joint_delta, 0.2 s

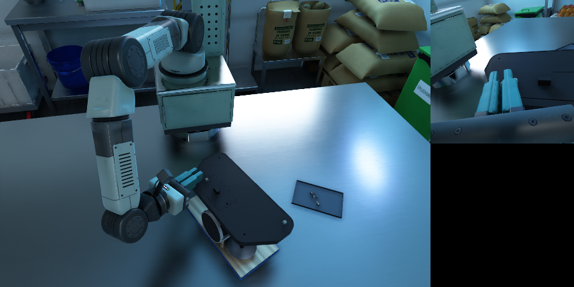R joints 29 72 14 78 23 100 25, 387 -55 920, -61 76 -21, 78 63 0, 8. Camera 883 -114 1517, -70 16 -69, 20 98 2

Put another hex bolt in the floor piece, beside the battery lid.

R501502499500499499499492
